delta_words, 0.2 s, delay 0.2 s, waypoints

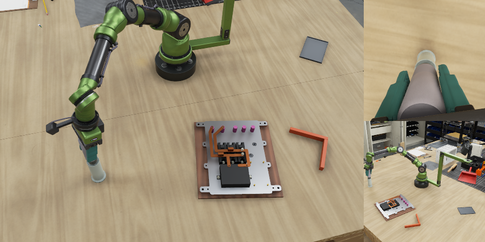R -272 877 556, -14 99 -10, -56 0 83, 40. Camera 1033, 0 79 61, 100 0 0

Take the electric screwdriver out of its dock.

R right 5 up 72 away 1 tipaway 0 close 10
